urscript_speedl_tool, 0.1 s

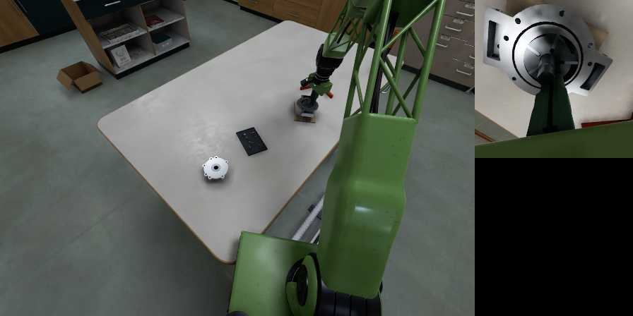R 380 673 815, 0 100 0, -44 0 90, 2. Base. Head 10 55. Camera 724, 0 82 57, 100 0 0

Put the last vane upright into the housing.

speedl(in_tool([0.000, 0.000, 0.017, 0.00, 0.00, 0.00]), a=5)
rq_move(255)
set_base([0.000, 0.000, 0.00])
set_head([0.00, 0.00])
